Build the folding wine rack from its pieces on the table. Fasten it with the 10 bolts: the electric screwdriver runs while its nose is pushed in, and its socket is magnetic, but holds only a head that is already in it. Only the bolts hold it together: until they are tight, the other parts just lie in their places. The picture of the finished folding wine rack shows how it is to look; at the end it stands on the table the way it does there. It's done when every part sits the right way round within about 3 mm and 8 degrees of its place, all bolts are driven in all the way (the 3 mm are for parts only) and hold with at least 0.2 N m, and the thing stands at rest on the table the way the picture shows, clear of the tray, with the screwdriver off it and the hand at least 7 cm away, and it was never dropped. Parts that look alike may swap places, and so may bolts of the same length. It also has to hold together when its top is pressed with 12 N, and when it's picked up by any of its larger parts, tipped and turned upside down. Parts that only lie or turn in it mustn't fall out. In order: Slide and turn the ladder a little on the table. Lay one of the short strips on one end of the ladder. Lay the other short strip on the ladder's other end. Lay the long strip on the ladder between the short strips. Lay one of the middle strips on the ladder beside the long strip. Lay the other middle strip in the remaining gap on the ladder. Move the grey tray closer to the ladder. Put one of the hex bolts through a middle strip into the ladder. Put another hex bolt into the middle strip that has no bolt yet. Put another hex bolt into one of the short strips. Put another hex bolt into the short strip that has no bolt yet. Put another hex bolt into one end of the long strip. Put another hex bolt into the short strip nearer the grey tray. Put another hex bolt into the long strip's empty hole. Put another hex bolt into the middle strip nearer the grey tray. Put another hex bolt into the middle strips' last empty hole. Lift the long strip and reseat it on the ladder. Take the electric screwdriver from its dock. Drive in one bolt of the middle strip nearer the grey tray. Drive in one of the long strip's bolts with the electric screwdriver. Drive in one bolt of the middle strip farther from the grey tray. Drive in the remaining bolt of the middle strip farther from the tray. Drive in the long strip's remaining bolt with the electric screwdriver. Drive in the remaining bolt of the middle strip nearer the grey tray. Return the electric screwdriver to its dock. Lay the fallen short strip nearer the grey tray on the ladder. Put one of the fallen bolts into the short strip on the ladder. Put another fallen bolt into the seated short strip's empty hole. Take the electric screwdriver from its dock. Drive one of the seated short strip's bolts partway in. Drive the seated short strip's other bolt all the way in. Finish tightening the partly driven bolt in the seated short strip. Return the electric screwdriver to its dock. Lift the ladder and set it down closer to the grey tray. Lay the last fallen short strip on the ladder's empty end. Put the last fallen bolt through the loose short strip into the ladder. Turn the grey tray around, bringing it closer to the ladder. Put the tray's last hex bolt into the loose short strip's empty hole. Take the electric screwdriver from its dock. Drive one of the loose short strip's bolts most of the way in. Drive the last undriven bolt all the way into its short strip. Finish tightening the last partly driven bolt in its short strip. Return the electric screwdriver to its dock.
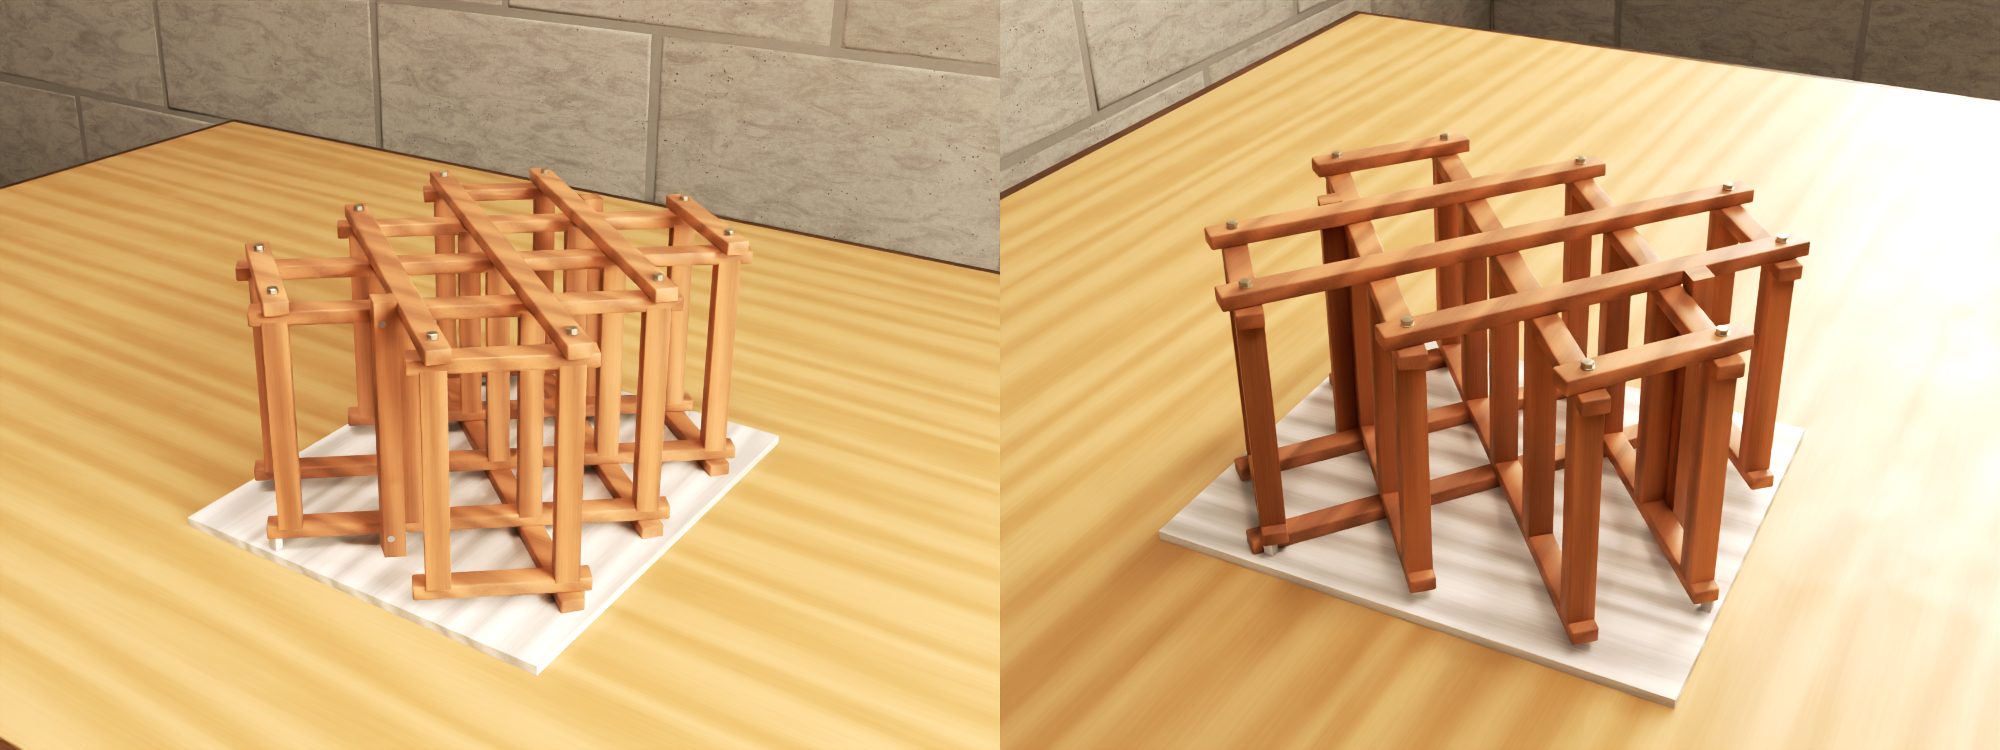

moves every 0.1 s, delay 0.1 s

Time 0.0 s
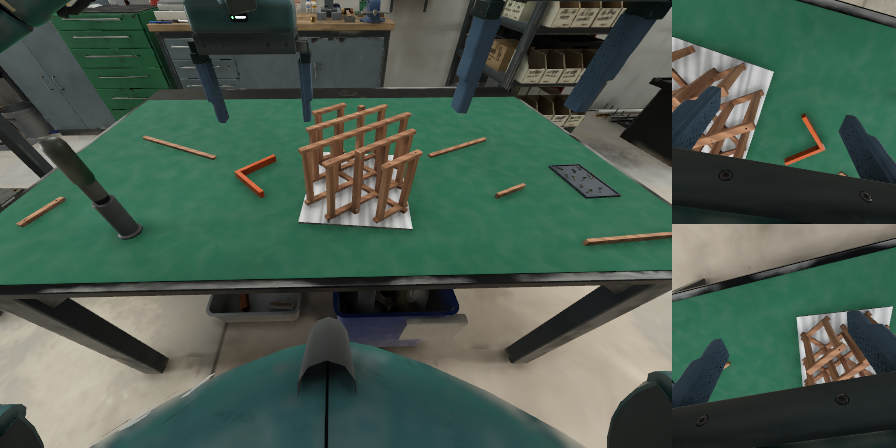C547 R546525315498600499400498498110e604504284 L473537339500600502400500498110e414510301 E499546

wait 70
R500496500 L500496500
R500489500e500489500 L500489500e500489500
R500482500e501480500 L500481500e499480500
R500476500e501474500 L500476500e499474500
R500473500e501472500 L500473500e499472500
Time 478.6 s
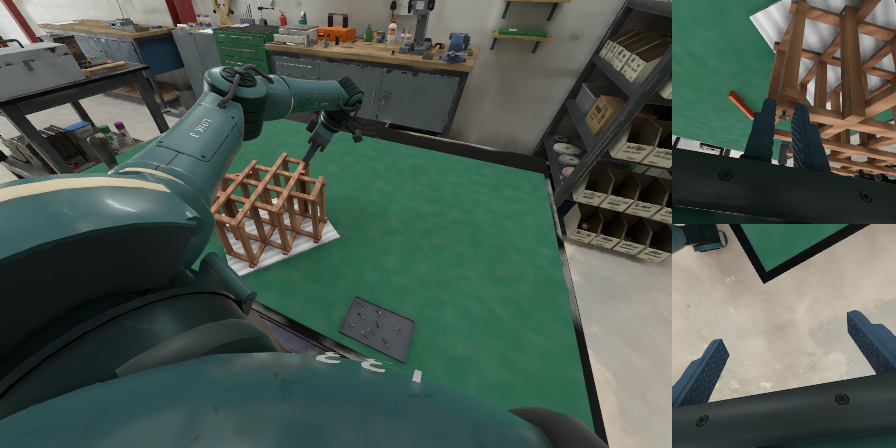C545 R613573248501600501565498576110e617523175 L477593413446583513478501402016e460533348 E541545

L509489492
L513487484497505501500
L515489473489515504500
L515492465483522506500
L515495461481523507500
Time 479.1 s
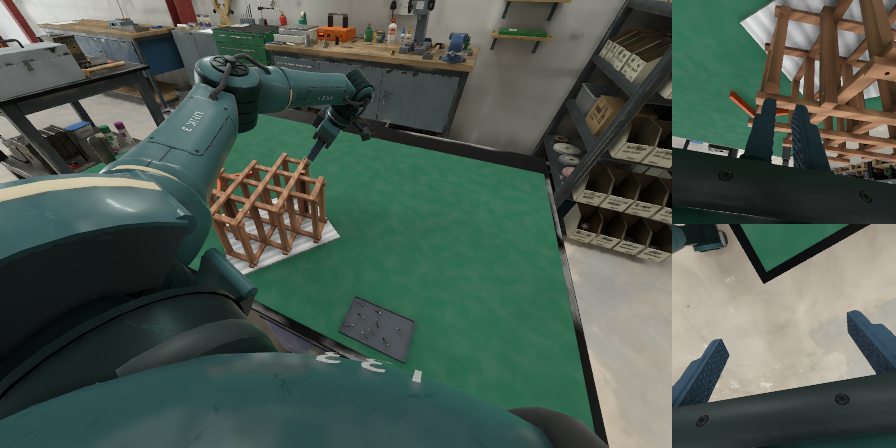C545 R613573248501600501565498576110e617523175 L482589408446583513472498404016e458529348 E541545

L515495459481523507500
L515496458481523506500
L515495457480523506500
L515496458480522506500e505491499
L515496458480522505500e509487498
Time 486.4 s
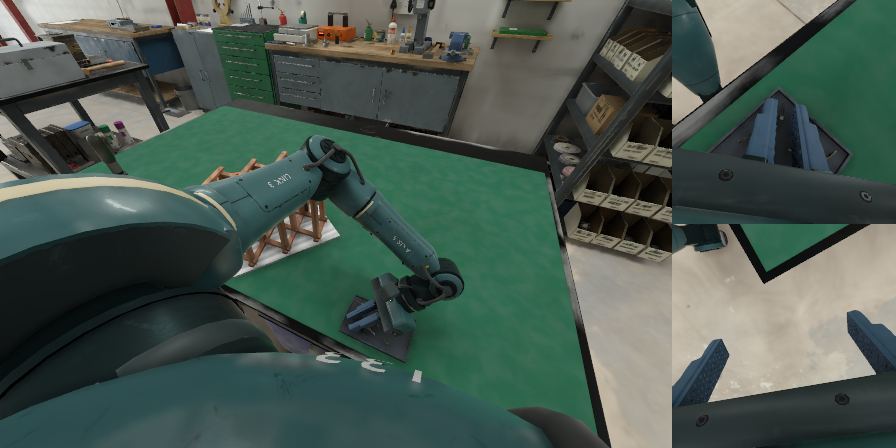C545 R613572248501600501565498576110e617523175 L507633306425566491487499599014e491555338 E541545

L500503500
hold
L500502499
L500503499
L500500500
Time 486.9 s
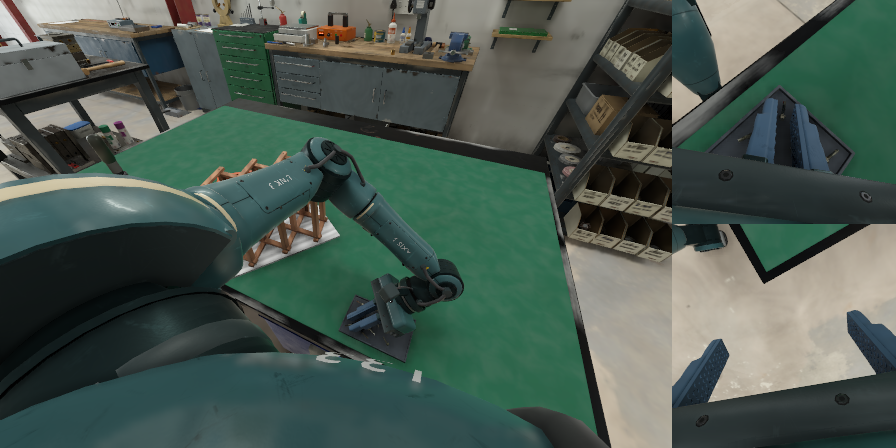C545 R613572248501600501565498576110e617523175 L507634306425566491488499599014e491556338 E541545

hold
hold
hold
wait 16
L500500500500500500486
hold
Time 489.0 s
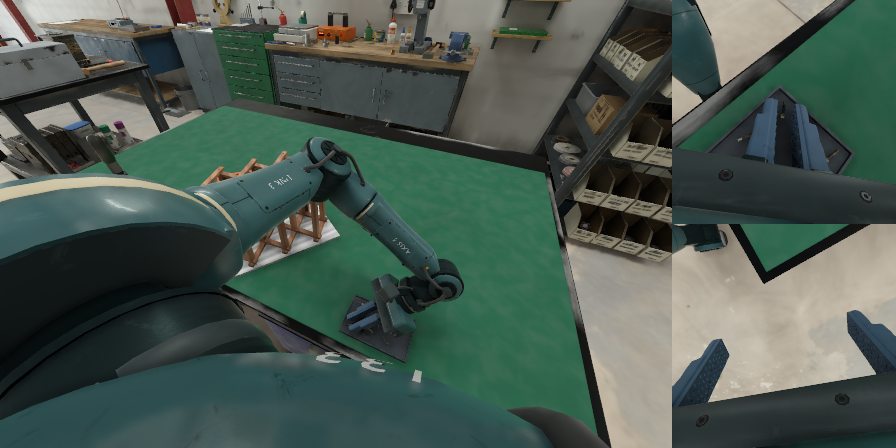C545 R613572248501600501565498576110e617523175 L507634306425566491488499599014e491556338 E541545

hold
hold
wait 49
L500498500
L499494500
L498487502
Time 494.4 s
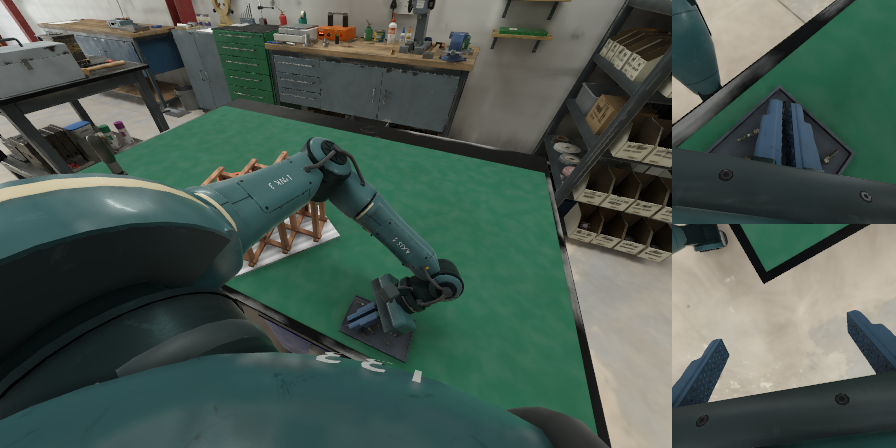C545 R613572248501600501565498576110e617523175 L507633306425566491488499599006e491556338 E541545

L496480506501499500500
L492474513508493500500
L487470520517487500500
L483469526522483500500
L481469529523482500500
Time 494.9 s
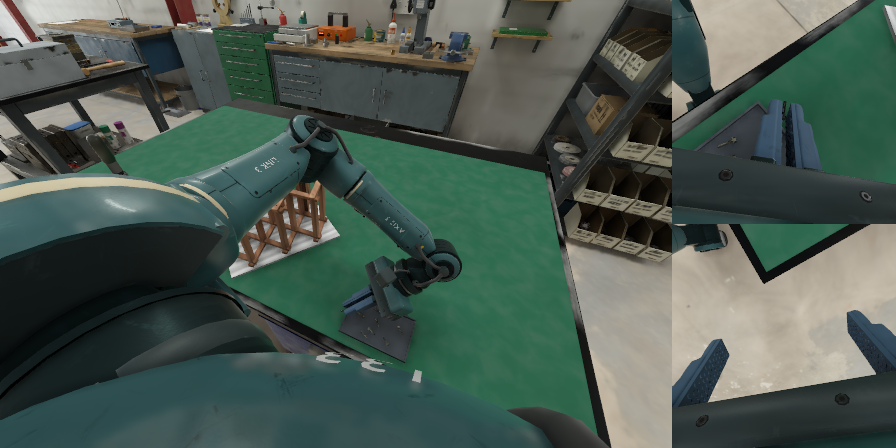C545 R613572248501600501565498576110e617523175 L504622311427567492478487597006e485547343 E541545

L481469529522482500500
L481469529522483500500e470469506
L481469529522482499500
L481468529522482499500
L481468529521482499500
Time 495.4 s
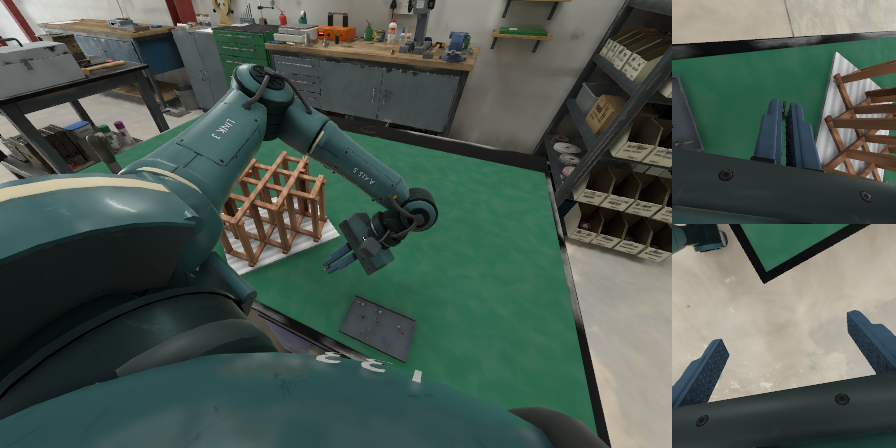C545 R613572248501600501565498576110e617523175 L494606327430571497449453571006e468531347 E541545

L480467529521481499500
L480468529521481498500
L480470530521481498500
L479474532521481498500e470486493
L478480534520480498500
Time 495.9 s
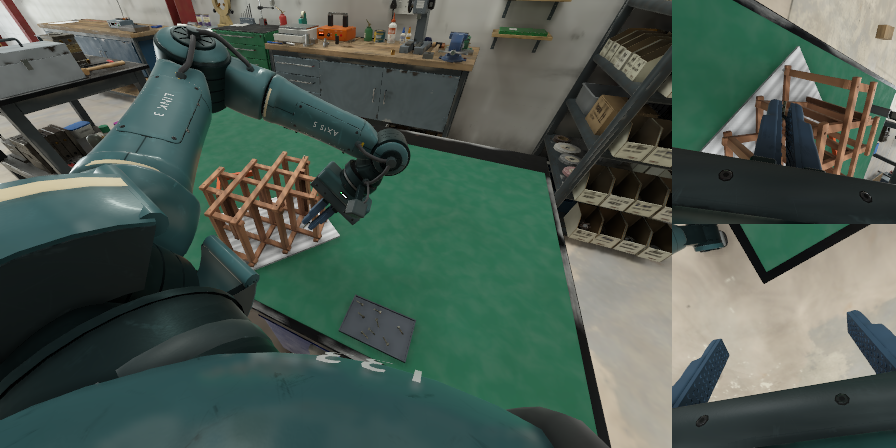C545 R613572248501600501565498576110e617523175 L483589343433575501428436527006e449521346 E541545

L477486537520480497500
L475493538520480497500
L475496539520480497500
L474498540520480497500
L474498540520480497500
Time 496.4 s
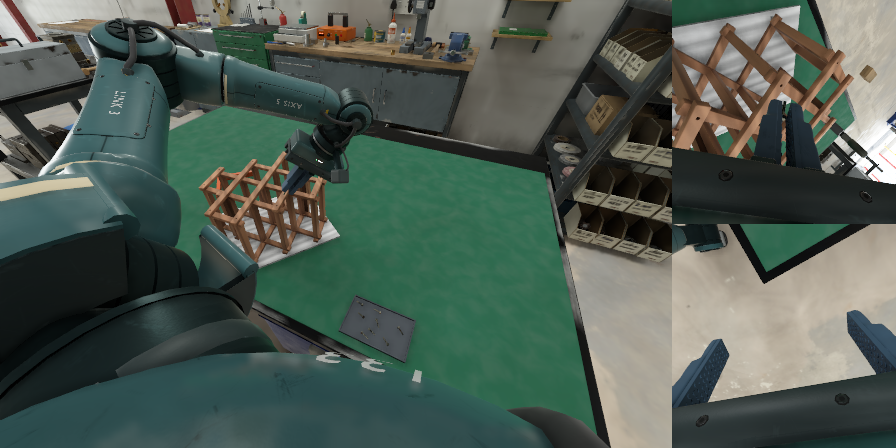C545 R613572248501600501565498576110e617523175 L471582363437577504424440475006e434520342 E541545

L473498540519480496500
L474497540519480496500e487502494
L474498539519479495500
L474498539518479495500
L474498539518479495500
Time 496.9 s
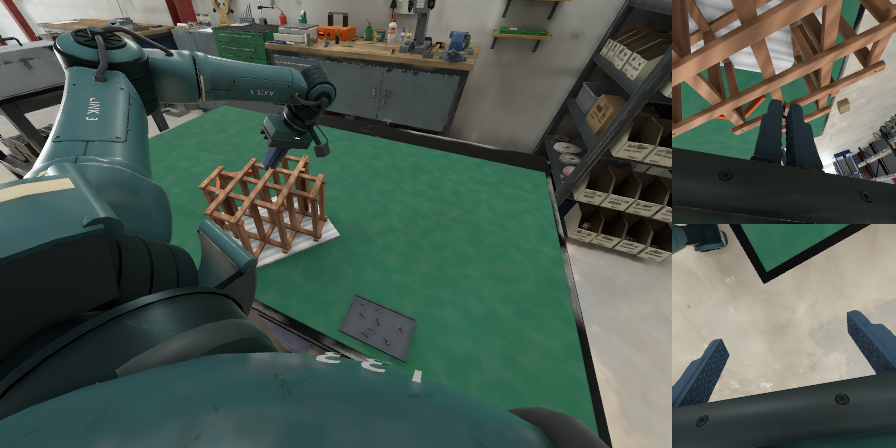C545 R613571248501600501565498576110e617523175 L456580384441580508439462430006e426522339 E541545

L475499540519478495500
L475499540519478495500
L478501535516481495500
L483503528513484496500
L490508518508491497500
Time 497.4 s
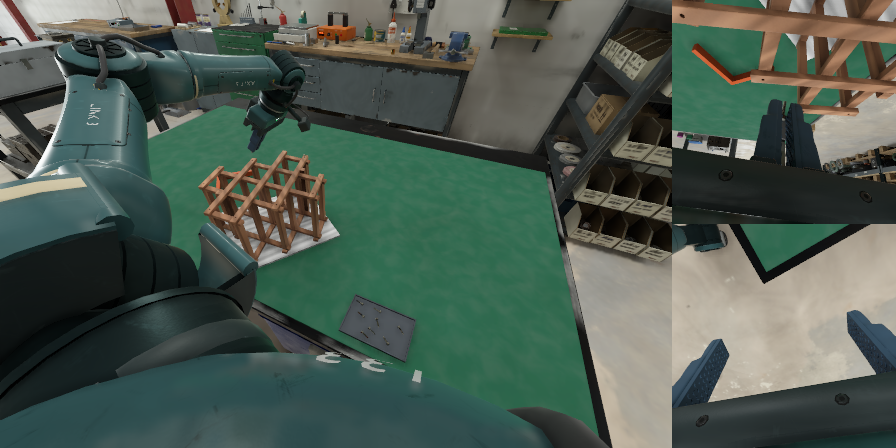C545 R613571248501600501565498576110e617522175 L442579404445583511471493405006e425524340 E541545

L495512510
L499513504
L501512501e501508502
L501509500500500500500
L500505500
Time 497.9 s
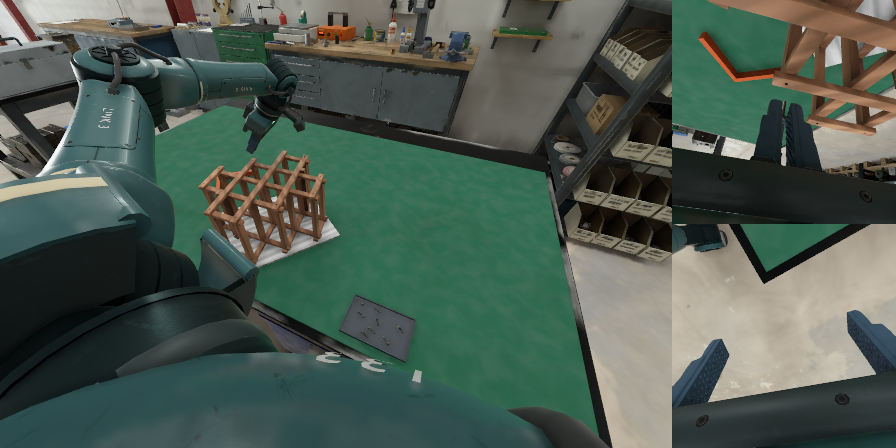C545 R613571248501600501565498576110e617523175 L439584409446583512479500402006e427527341 E541545

L500502501
hold
hold
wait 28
L501501500
L501504500
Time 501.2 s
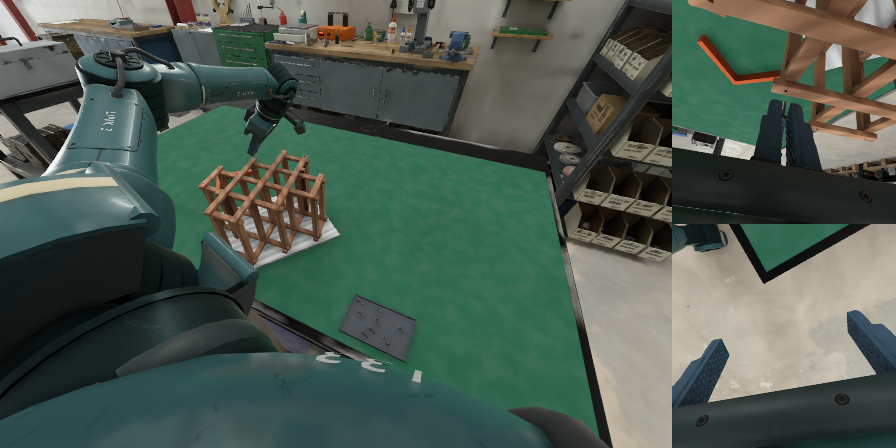C545 R613571248501600501565498576110e617522175 L439586409446583512479500402006e427527341 E541545

L501505500501500500500
L500505500
L500505500
L500504500
L500502501
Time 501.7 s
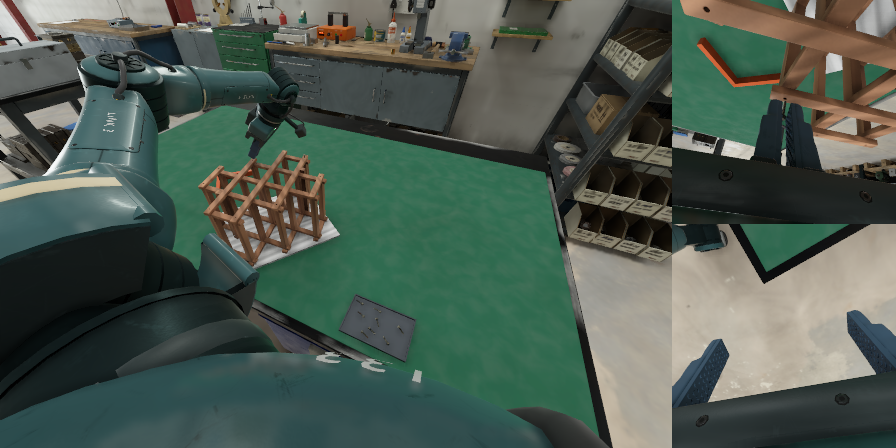C545 R613571248501600501565498576110e617522175 L440588409446583513479501402006e427528341 E541545

L500502500
L500502500
L500502500
L500503500
L500500500
hold
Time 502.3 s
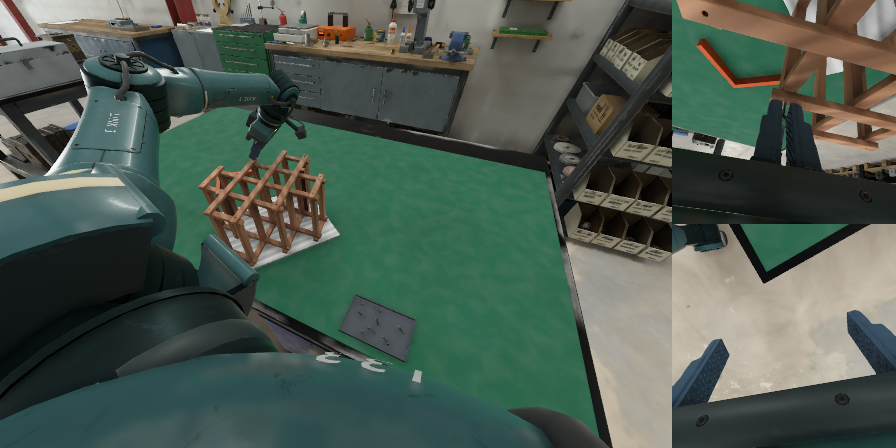C545 R613571248501600501565498576110e617522175 L440589410446583513479501402006e427528341 E541545

hold
hold
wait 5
L500499500
L500498500
L500498500499500500500e500504501
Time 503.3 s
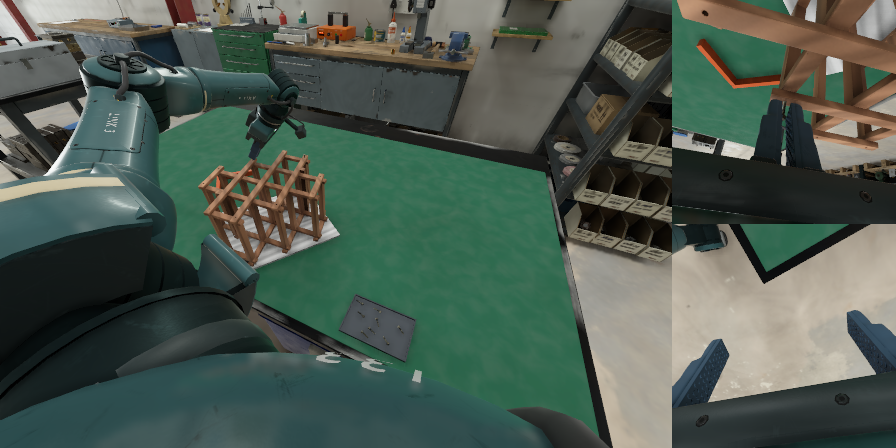C545 R613571248501600501565498576110e617522175 L440589410446583513479501402006e427528341 E541545

L500499500498500501500
L499501500
hold
L500501500
L500502500
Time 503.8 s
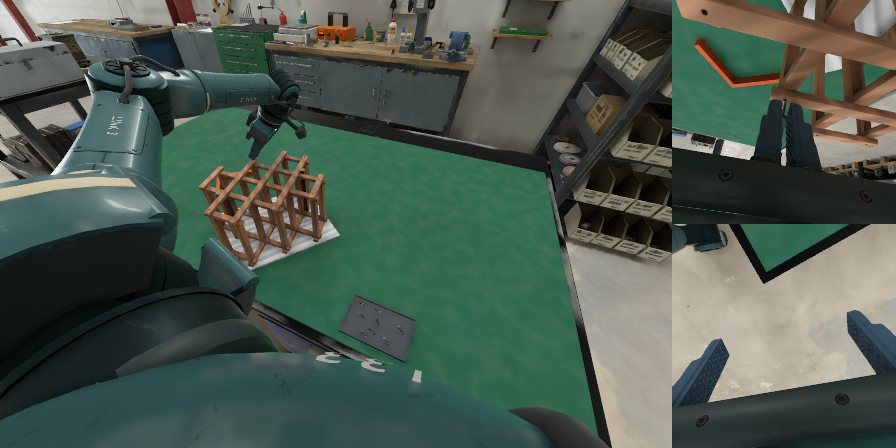C545 R613572248501600501565498576110e617523175 L440589410445583511479499402006e428530341 E541545

L500503500
hold
L500502500
L501503500
L501503500
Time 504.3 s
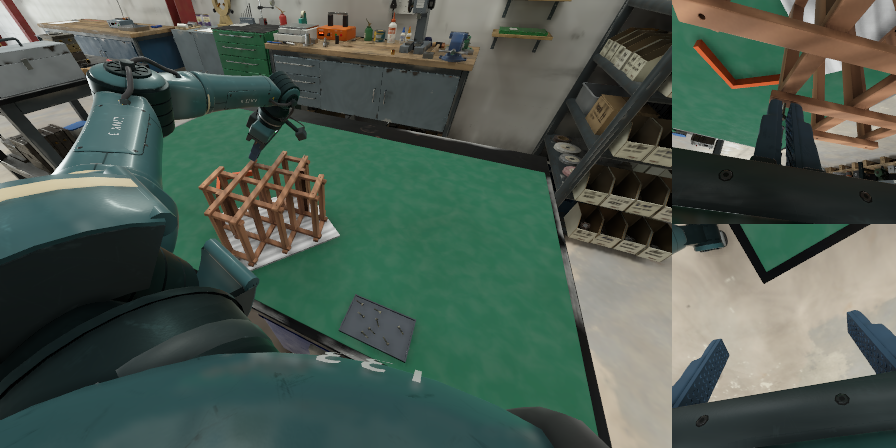C545 R613572248501600501565498576110e617523175 L440590410445583511479499402006e428530342 E541545

L500502500
L500502501
hold
L500502500
L501502500
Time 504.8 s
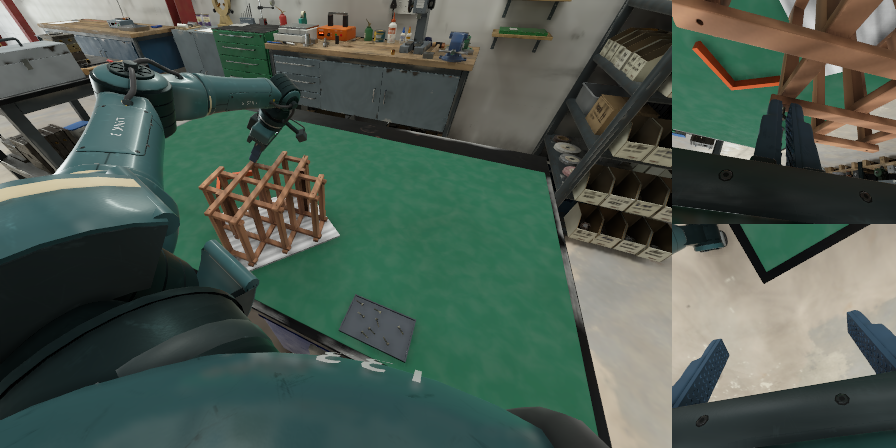C545 R613572248501600501565498576110e617523175 L440591410445583511479499402006e428530342 E541545

L500502500
L500502500
hold
L500500500
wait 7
L500500500500500500514
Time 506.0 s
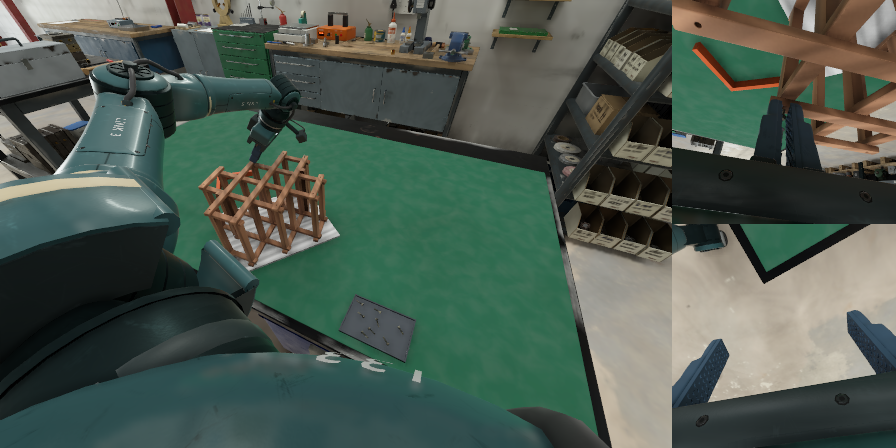C545 R613572248501600501565498576110e617523175 L440591410445583511479499402006e428531342 E541545

L500500500500500500510
hold
hold
hold
hold
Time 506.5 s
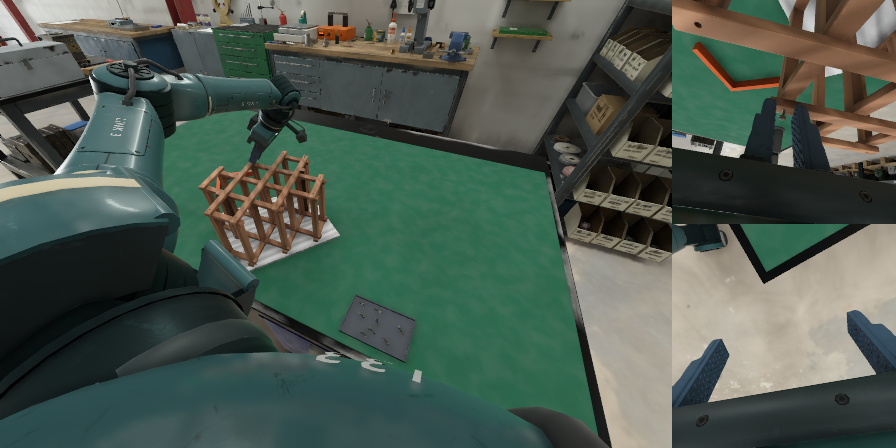C545 R613572248501600501565498576110e617523175 L440591410445583511479499402016e428531342 E541545

hold
hold
hold
hold
hold
